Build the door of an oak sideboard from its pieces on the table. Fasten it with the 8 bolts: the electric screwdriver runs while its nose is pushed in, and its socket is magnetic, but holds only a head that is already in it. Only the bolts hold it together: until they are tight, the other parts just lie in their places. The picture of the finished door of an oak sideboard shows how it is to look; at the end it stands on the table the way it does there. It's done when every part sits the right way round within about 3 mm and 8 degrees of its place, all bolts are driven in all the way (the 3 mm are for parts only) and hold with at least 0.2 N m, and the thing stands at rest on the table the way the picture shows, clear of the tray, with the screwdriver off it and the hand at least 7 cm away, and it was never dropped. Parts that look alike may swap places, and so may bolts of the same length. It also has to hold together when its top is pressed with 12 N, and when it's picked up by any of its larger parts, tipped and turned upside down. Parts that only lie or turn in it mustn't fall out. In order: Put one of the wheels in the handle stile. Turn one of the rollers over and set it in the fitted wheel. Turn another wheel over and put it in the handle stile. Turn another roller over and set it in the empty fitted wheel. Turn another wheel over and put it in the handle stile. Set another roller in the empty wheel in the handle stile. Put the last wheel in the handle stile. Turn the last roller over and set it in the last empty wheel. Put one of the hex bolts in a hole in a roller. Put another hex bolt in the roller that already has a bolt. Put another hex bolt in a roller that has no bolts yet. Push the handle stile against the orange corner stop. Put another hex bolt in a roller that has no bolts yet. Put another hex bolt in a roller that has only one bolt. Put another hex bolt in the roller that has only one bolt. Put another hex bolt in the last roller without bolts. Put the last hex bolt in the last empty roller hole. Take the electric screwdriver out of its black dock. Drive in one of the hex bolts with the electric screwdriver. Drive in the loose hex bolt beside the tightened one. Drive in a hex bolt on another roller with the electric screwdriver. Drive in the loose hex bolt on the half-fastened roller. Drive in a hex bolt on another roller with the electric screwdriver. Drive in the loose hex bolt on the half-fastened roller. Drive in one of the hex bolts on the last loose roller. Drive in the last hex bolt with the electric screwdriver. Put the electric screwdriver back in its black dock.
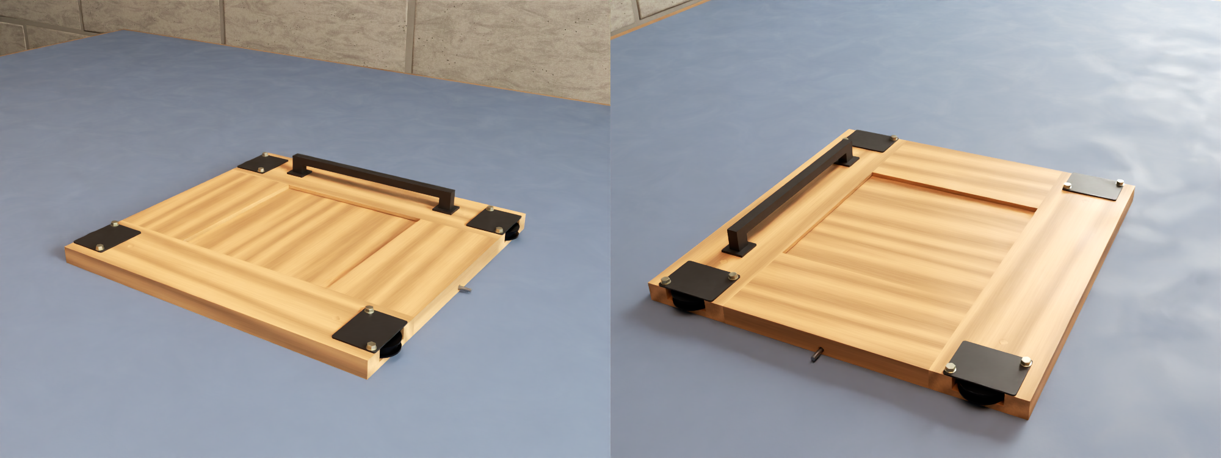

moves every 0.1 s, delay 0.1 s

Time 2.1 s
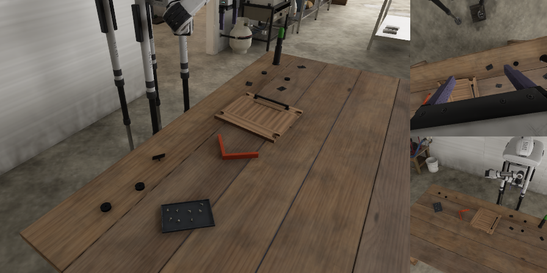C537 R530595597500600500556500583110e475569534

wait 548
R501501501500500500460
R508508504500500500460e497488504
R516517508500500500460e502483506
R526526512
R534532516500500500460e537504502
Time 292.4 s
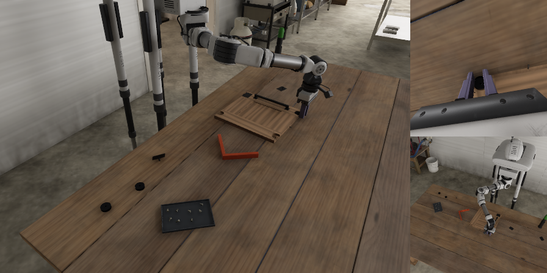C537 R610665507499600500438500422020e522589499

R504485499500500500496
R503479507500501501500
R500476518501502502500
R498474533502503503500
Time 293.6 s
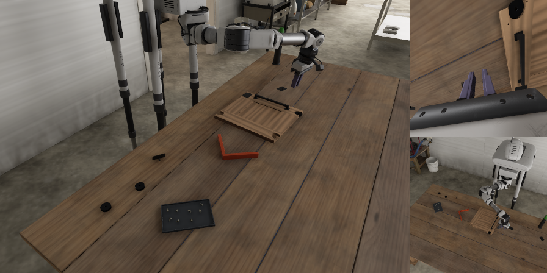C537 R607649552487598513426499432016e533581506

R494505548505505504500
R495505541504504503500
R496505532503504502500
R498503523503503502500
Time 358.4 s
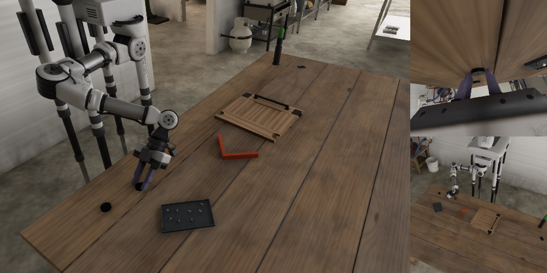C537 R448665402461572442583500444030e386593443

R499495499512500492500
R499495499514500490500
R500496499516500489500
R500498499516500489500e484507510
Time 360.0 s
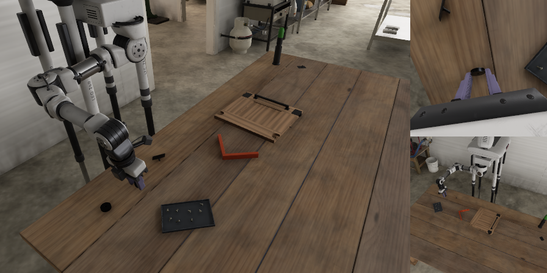C537 R448663402515596523583500444030e374607451

R501501501516500490500
R501501501516500490500
R500502501516500490500
R500503501515500490500
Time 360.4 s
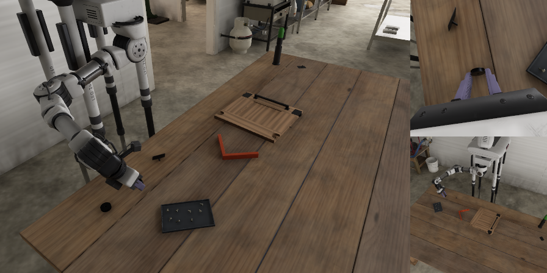C537 R448663402529585544583500444030e379613450

R500503501512500492500
R501503501510500494500
R500502500507500496500
R500501500505500497500e504500497
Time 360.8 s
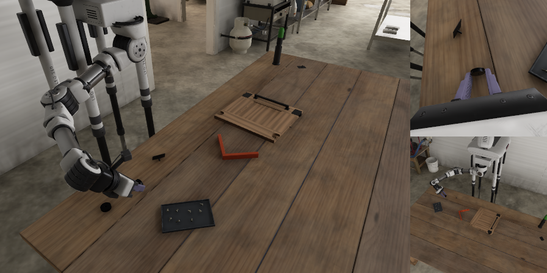C537 R448664402538573557583500444030e383617448

hold
hold
hold
hold
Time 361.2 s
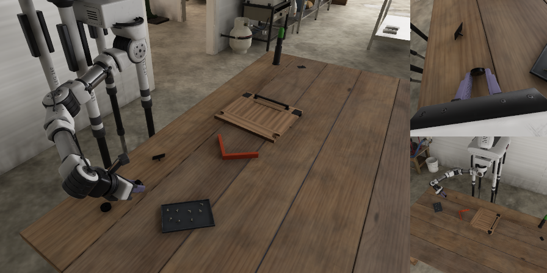C537 R448664402539571559583500445030e383616447

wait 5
R500502500
R500503500
R500504500
R501503500
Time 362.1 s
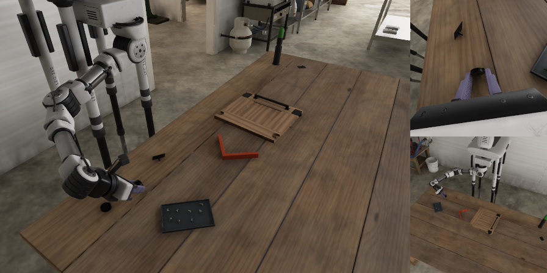C537 R448665402539570559583500445030e384616447

R500500500
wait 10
R500500500500500500514
R500500500500500500509
hold
hold
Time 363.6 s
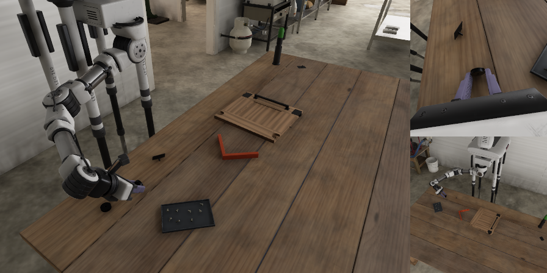C537 R448665402539571559583500444030e383616448

hold
hold
R500500500498500501500
R501500501495500503500
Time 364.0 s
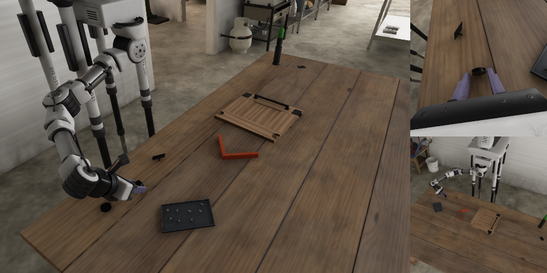C537 R448665402539571559583500444039e383616448

R501499501491500506500
R500499501487500508500
R500499500484500510500
R500499500484500511500
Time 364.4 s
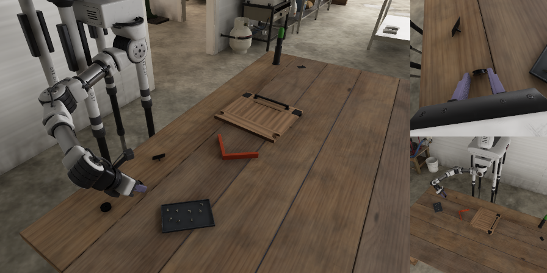C537 R448665403532582548583500444039e378612450

R501498500484500511500
R501498500484500510500
R501499500483500510500
R500499500484500510500
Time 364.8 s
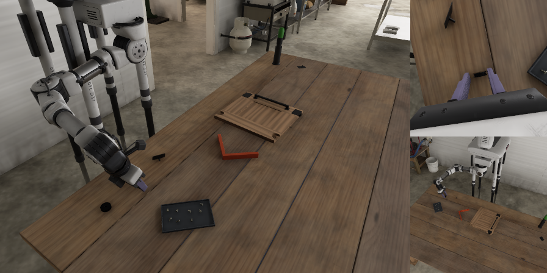C537 R448664403518594527583500444039e374605451

R500499501484500511500
R500500501484500511500
R500499501483500511500
R500499500484500510500
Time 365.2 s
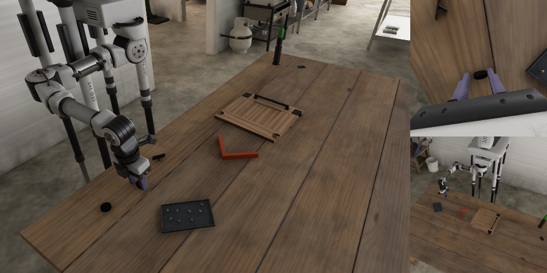C537 R448664403503600504583500444039e373598452

R501499500484500510500
R501501501484500511500
R501501501484500511500
R500502501484500511500
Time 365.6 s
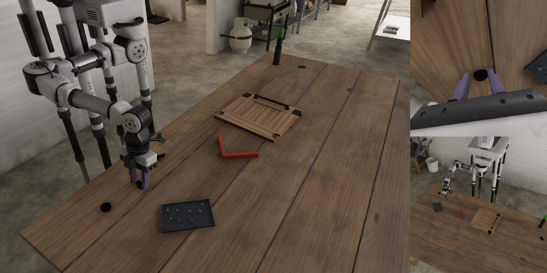C537 R449664403488597481583500444039e375592450

R500502501484500511500
R500501501484500511500
R500500500484500511500
R500501500484500510500e518498490
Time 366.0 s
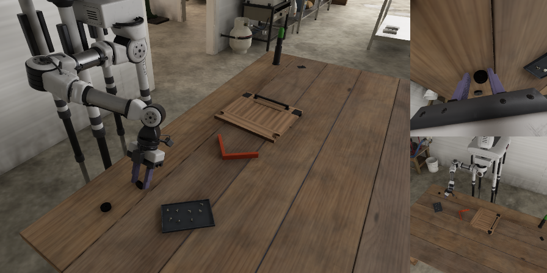C537 R449665403473588460583500444039e381587446

R500501501486500509500
R500501501489500508500
R500500501491500506500
R501500501494500504500
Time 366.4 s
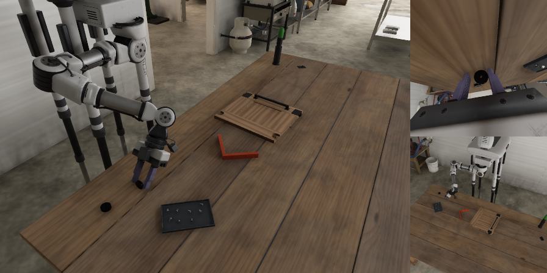C537 R448665403463575445583500444039e387587443

R501500501496500502500
hold
hold
hold
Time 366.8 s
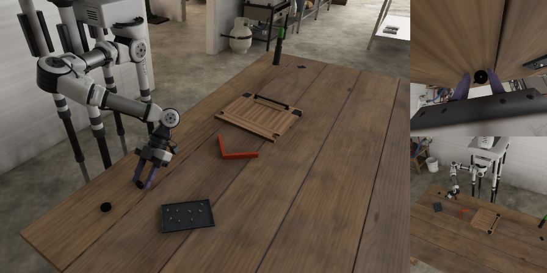C537 R449665404461571441583499445039e389587442

R500500500500500500493
hold
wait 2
R500500500500500500493
hold
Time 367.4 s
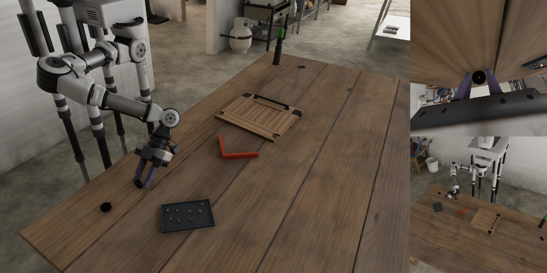C537 R449665404461571441583499445031e389587442

hold
hold
R500500500500500500493
R500500500500500500504
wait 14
R500499500502500499500
R500499500506500497500
R500498500510500494500
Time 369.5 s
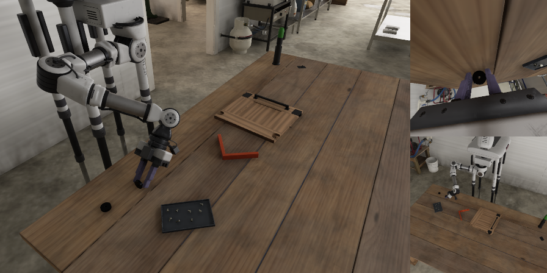C537 R449665404462572442583500445030e388587443

R500498501513501492500
R500497501515500490500
R501498501516500489500e479506511
R500498500516500489500
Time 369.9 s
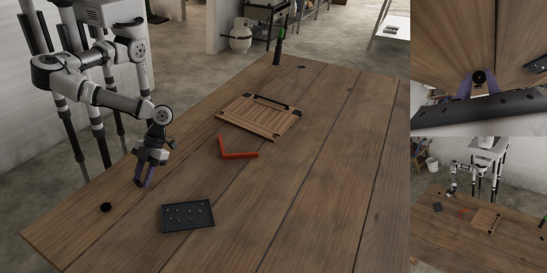C537 R449664404471586457583500444030e380587447

R501499500516500489500
R501499501516500489500
R501499501516500489500
R501499501516500489500
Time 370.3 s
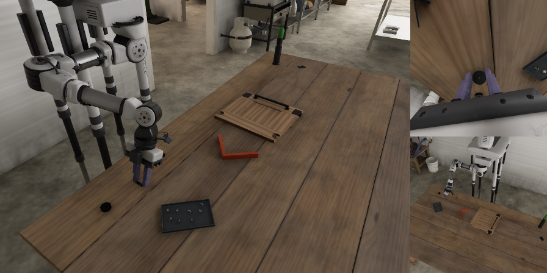C537 R449663404486597479583500444030e375591450

R501499501516500489500
R501498500516500489500
R500499500517500489500
R500499500517500489500
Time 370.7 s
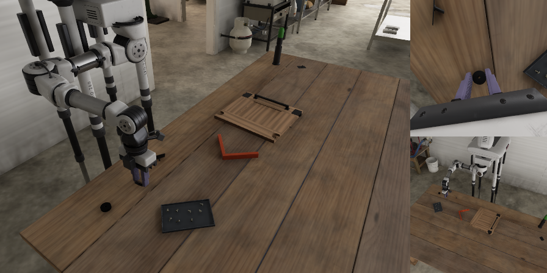C537 R450663405501600501583500444030e373596452

R500500501516500489500
R500500501516500489500
R500500501516500490500
R500500500516500490500
